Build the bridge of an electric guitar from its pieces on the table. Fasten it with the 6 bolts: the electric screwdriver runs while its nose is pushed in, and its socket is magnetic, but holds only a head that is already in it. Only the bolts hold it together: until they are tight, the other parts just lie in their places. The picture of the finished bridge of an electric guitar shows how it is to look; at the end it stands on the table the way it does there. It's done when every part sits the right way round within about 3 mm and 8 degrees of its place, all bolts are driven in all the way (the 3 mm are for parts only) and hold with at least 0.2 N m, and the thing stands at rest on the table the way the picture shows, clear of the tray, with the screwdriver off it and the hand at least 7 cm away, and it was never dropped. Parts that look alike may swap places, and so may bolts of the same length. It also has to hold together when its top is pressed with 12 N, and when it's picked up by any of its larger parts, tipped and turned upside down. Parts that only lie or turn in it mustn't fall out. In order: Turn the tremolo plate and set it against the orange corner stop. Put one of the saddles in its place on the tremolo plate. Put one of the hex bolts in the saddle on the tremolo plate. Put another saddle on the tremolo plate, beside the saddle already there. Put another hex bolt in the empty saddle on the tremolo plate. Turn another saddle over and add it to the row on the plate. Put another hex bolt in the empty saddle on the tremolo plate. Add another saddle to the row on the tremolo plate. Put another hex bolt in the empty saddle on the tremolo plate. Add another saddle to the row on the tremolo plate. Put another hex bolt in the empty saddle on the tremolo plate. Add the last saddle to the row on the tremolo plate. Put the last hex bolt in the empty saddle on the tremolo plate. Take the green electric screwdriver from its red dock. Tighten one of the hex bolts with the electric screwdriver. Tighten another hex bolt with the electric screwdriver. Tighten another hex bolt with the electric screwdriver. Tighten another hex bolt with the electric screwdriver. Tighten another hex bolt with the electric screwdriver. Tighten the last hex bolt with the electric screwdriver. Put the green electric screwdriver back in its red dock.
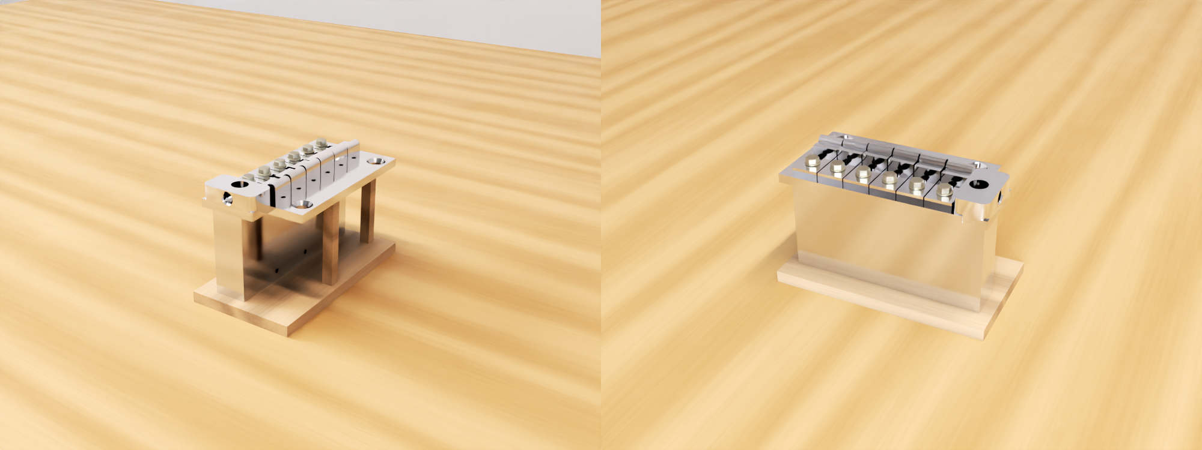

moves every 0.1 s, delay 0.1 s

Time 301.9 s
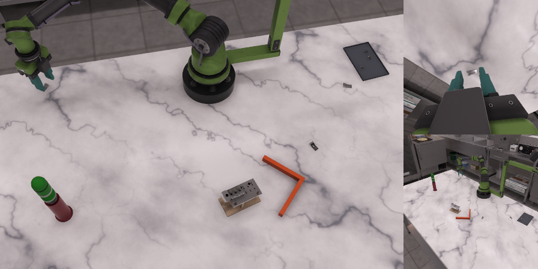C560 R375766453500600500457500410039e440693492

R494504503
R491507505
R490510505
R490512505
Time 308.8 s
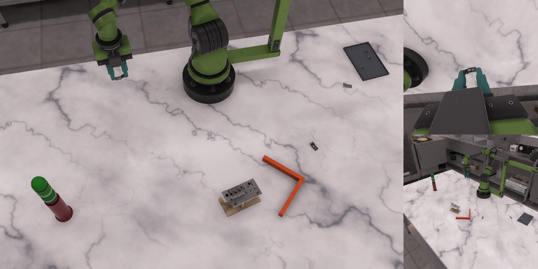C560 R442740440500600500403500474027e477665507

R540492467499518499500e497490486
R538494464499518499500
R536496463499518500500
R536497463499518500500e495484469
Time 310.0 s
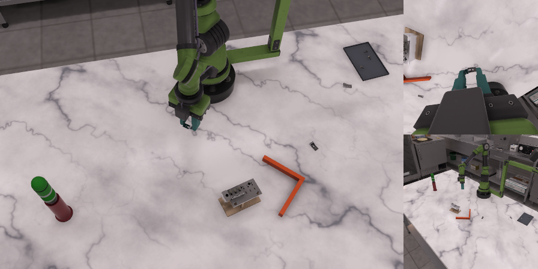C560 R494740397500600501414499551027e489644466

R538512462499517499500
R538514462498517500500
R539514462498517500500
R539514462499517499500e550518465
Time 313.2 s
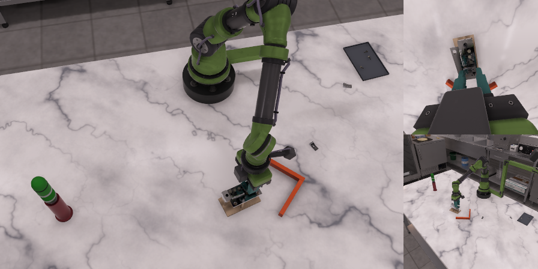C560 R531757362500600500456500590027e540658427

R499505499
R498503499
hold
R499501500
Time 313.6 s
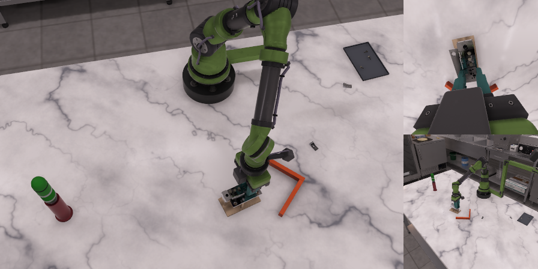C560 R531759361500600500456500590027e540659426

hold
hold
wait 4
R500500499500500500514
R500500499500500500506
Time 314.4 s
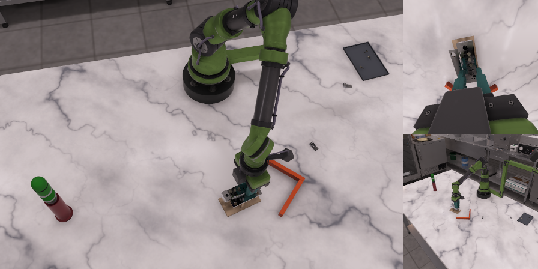C560 R531759361500600500456500590027e540659426

R500500500
hold
hold
hold
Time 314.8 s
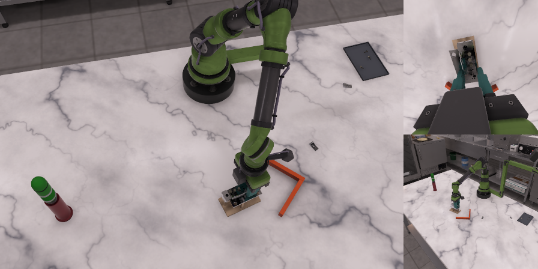C560 R531759361500600500456500590032e540659425

R500499500
R500497500
R500493500
R500489500
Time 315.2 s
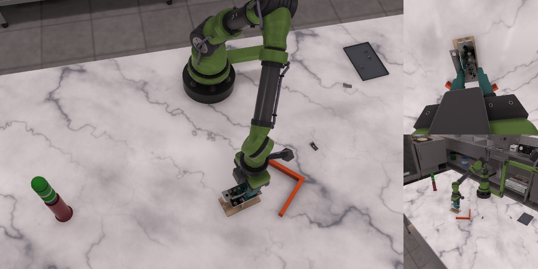C560 R531758361500600500456500590033e540659426

R499486500
R500488500
R500491500
hold
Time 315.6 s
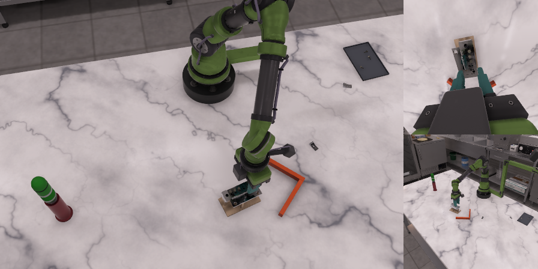C560 R531753361500600500456500590033e538657428

hold
hold
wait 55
R501499502
R505499506500497500500
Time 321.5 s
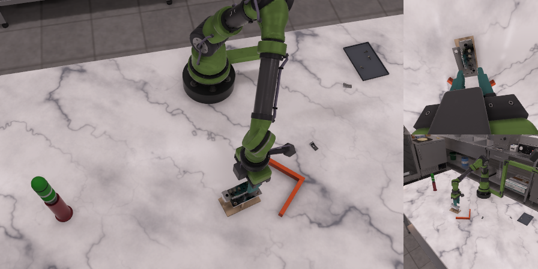C560 R531753361500600500456500590033e538656428

R511499512500493500500
R518498521500489500500
R525497528500485499493
R531498535501482499500
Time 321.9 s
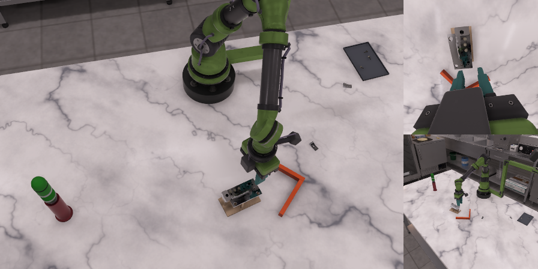C560 R537752368500600500445500584033e537654433

R535499539501479500500e486487524
R537498540501478500500e480487519
R537498540501479500500e479489514
R536498540501479499500
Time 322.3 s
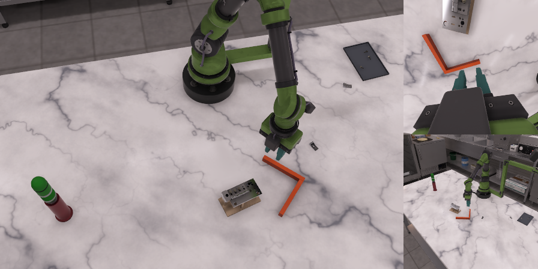C560 R552751385501600501422500563026e531648443

R536499540501478499500e488495509
R536500540501478500500
R535500539501479500500e498498505
R535502541501478500500
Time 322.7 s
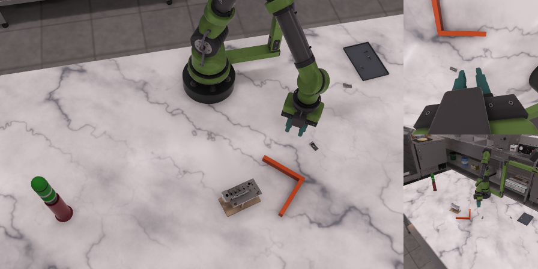C560 R567751403500600502406499534026e526646447

R535503540501479499500e505501501
R537503540501479499500
R538503540501479500500e513505497
R539505542501478500500
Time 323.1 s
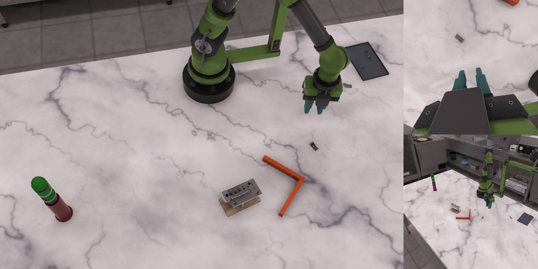C560 R582752421500600503400500502026e528646449

R538506541501478500500e519508495
R538507542501478499500
R538508542501479499500e525513492
R538509542501479500500e528517490
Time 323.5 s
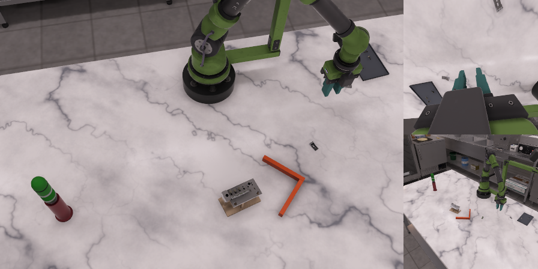C560 R599755439498600503405500469026e537650447

R537510539501479500500e530520488
R535511539501479500500e531524488
R534512539500479500500e532527489
R534512540500479499500e534531492
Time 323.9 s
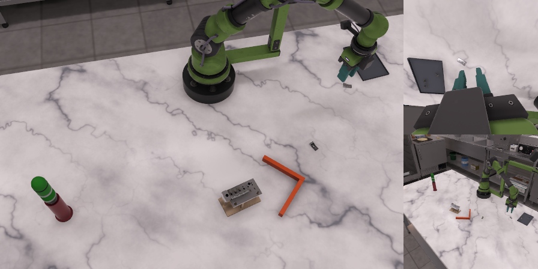C560 R614759457496600504419499441026e550658443

R533511539501480499500e533534496
R530509533501482500500e530533499
R525507527500485500500e525530502
R517506518500490500500e517523501
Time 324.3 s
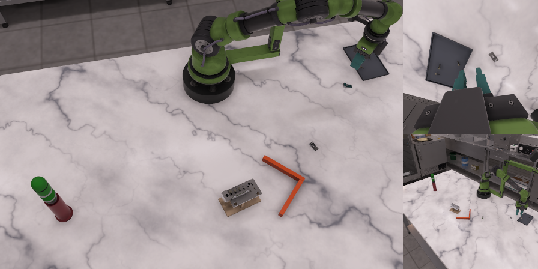C560 R627764473495600503440499420026e564673441

R510504511501494500500
R505502505501497499500
hold
hold
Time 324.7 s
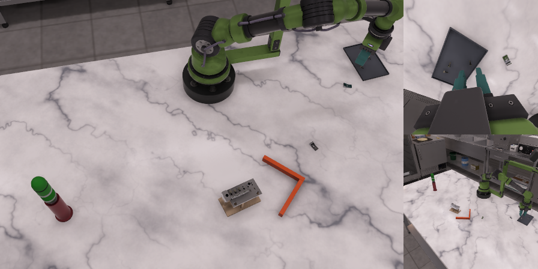C560 R631765477495600503446500416026e570680442

R500500499500500500500
Re501502498
R500500500
hold
hold
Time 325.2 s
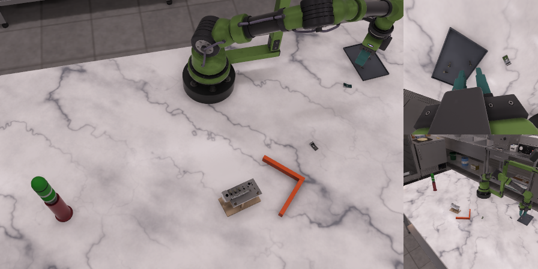C560 R631765477495600503447500416026e570680441

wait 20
R500500500499500500485
R500500499498500501500e502503501
R499501499497500502500
R499503499496500503500e505507502
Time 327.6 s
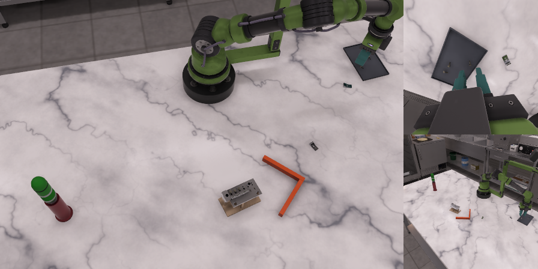C560 R631765477495600502446499416025e570680442

R499505500496500503500
R499508501496500502500e506509503
R499511501497500502500
R499511500
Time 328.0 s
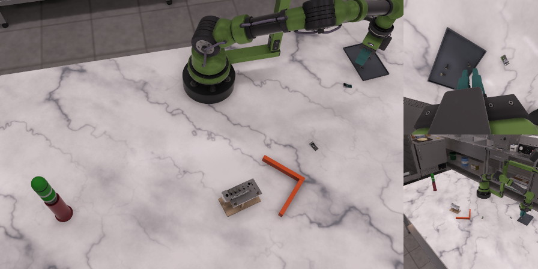C560 R631767477491600496447492416011e572683443

R500509500e503509496
R500508501
R500506501e502508495
R500505500
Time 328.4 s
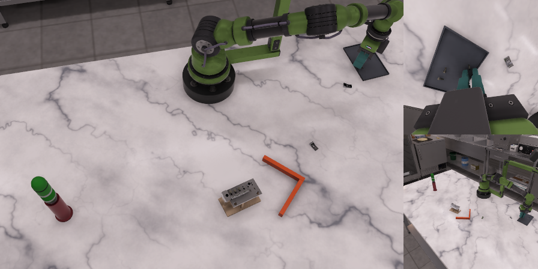C560 R631771477490599495447490416011e574687443

R500503499
hold
R500502499500500500489
hold
hold
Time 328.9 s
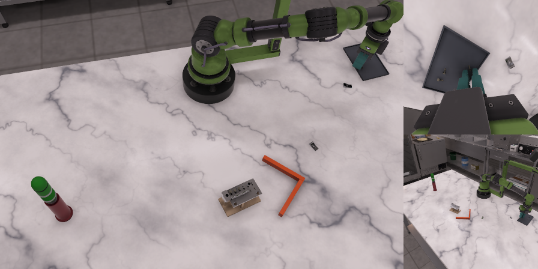C560 R630772477490599495447490416011e574688442

hold
hold
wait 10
R500500501501500499500e499502495
R500497501502500498500
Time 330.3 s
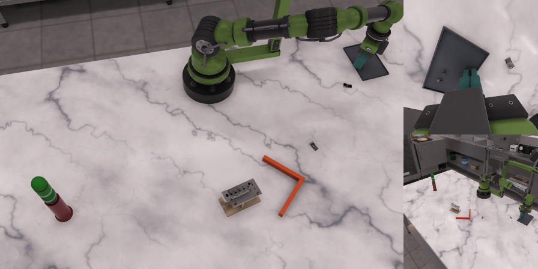C560 R631772477490599495447490416006e574688442

R500491500504499498500
R498485499504499499500
R493481495506498501500
R485481489508496505500
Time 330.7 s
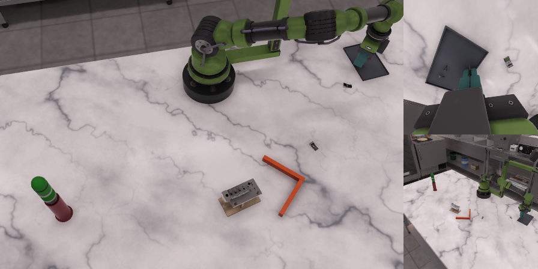C560 R630769477492600500447496415006e572687438

R475482480509494510500
R466485473509491514500
R460486468509489518500e486498476
R456487465509489520500
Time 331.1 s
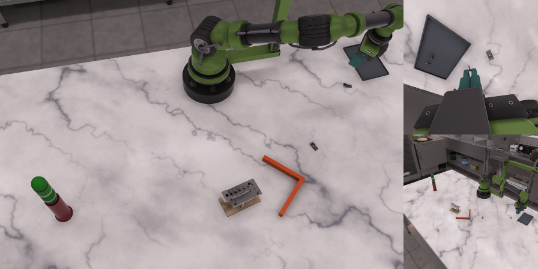C560 R620761469479597511455500411006e566683429

R455488463508489521500
R455488462507488522500
R455488461506488523500
R456487460505488523500e495497495
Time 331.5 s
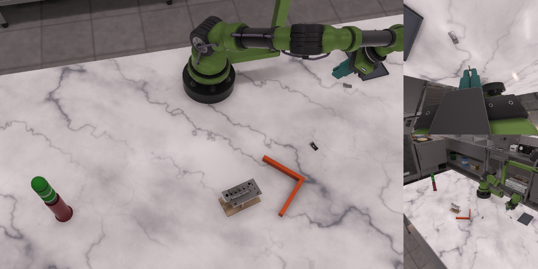C560 R602755453449585516471501404006e561681421

R456488460504488522500
R455489460503487522500
R455491459502487520500
R456492459501488517500
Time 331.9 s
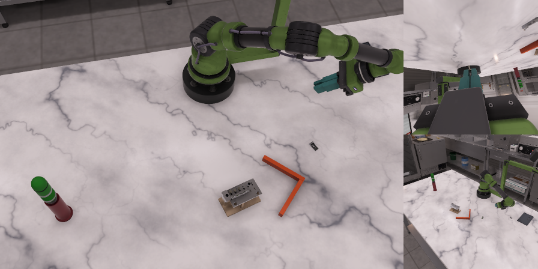C560 R583750436423563509488501401006e558679420

R457494458500488513500
R459497458499487509500e485488494
R459500458499487506500
R459501457499487503500
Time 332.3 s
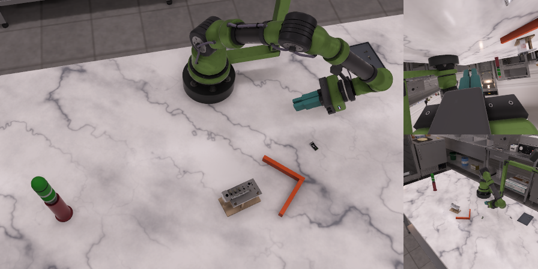C560 R564748418412547495506501400006e553674419

R459502456499488501500
R459503456499488500500e471487490
R459503457500487500500
R460504458500487500500
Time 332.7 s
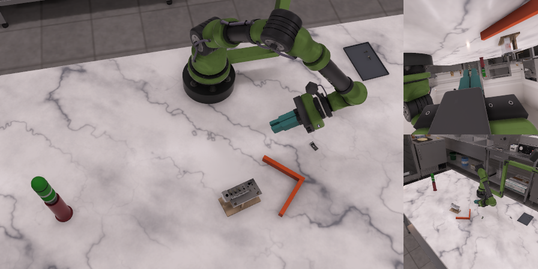C560 R549749401413545481521500402006e542668415

R464503462499489500500
R469502467499490500500e477493495
R478502475500492500500
R485501483500495500500
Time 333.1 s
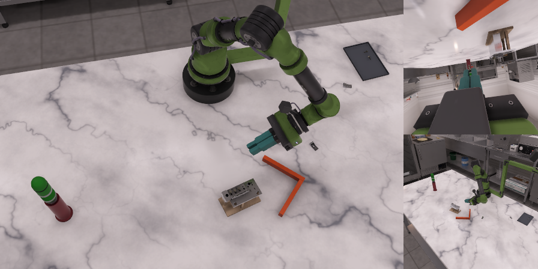C560 R531750383418545465539500408006e531664412

R492500490499497500500
hold
hold
hold
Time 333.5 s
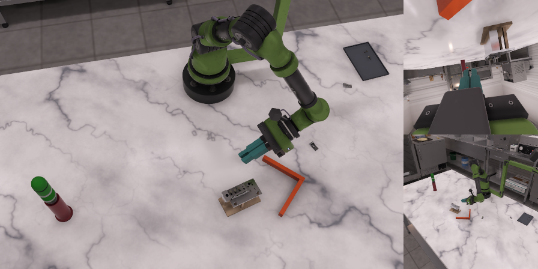C560 R527750378420545461544500410006e528663412

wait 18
R499501497
R499501490
R499501481
R498501471
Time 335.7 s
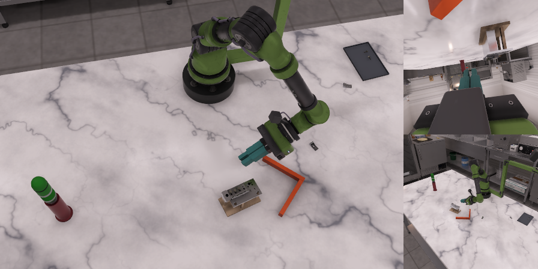C560 R527751375420545461544500410006e528663411

R497502468
R497503471
R498504478
R499506489
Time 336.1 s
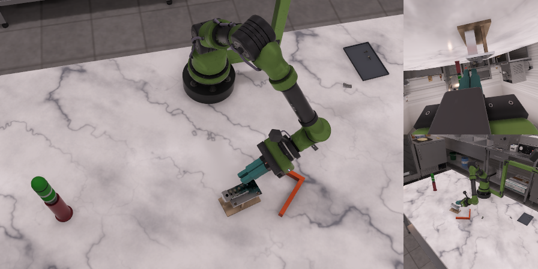C560 R526752362419545461543500410006e528666408

R500507497
R500505499
R500503499500500501500
R500502500499500503500
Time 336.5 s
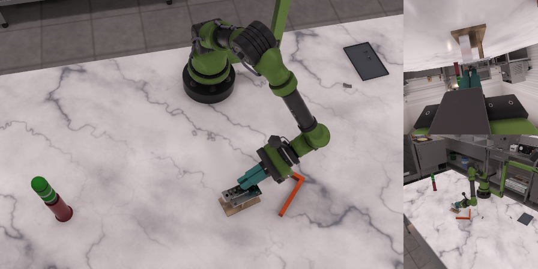C560 R526754360419545461544500410006e528668406

R500501500498499504500
R500501500497500505500e506506497
R500501500497500506500
R501501500496500508500
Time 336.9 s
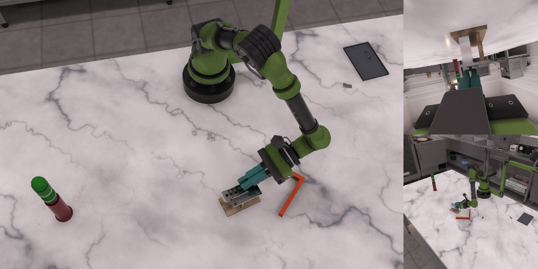C560 R526754360417538459544500410006e531670405

R501501500495500509500
R501500501495500511500
R501499501495500510500
R502500501496500508500
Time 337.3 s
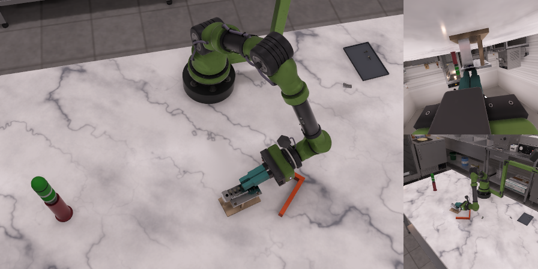C560 R526754361412522457544500410006e538675405

R502501501498500505500
R501500500499500503500
hold
hold
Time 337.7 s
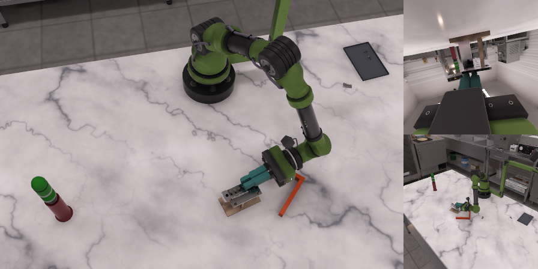C560 R527754361411515457544500410006e543679405

hold
hold
hold
hold
R500501500500500500514
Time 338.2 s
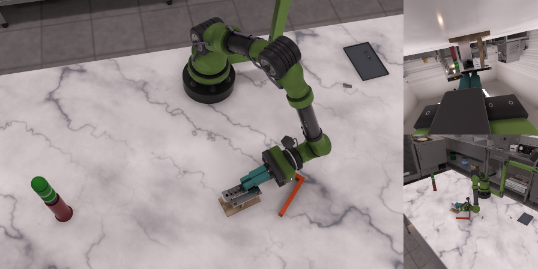C560 R527754361411515457544500410006e543679405

R500501500500500500504
R500500500
hold
hold
hold
